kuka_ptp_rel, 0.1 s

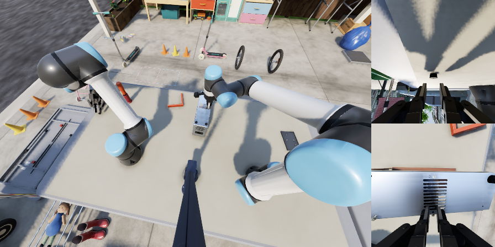R joints 34 5 109 117 98 126, 424 -51 196, 13 -9 -99, 99 -3 13, 14. L joints -54 35 95 88 123 -31, 346 804 40, -78 -14 -61, 17 -99 1, 26. Camera -95 12 846, 48 9 -87, 18 -98 0

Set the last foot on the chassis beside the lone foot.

L: PTP_REL {A1 0.18, A2 0.67, A3 -0.52, A4 -0.90, A5 0.37, A6 1.01}
